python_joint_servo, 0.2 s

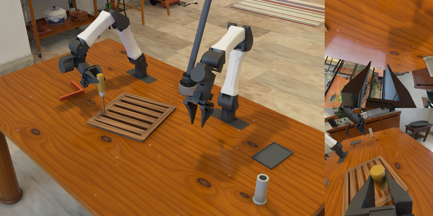R joints -1 23 95 58 22 94, 439 -129 188, 3 93 -38, 100 -4 0, 31. L joints -13 -18 118 45 91 1, 347 366 148, 56 14 -81, -24 97 0, 40. Camera 1321 1198 1026, -58 -61 -54, -72 69 -2
right.servo_j([-0.009, 0.400, 1.664, 1.007, 0.387, 1.648])
right.gripper.move(0.031)
left.servo_j([-0.221, -0.322, 2.065, 0.779, 1.585, 0.015])
left.gripper.move(0.040)

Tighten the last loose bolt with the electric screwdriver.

right.servo_j([-0.009, 0.400, 1.664, 1.006, 0.388, 1.650])
right.gripper.move(0.021)
